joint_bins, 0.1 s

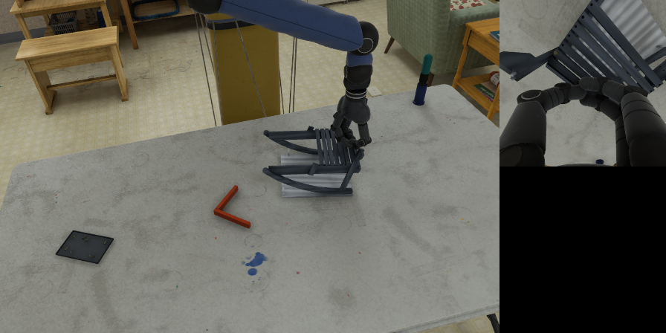R joints 88 1 -111 82 -69 1 -32, 741 169 148, 1 0 -100, -92 -40 -1, 0, tips 0 -6 157, 15 4 159, -15 5 159. Torso joints 847. Base. Camera 1747 -315 1038, -74 11 -66, 21 98 -7

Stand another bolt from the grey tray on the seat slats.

128 128 128 128 128 128 128 0 128 128 128 128 128 128 128 128 128 128 128 128 128
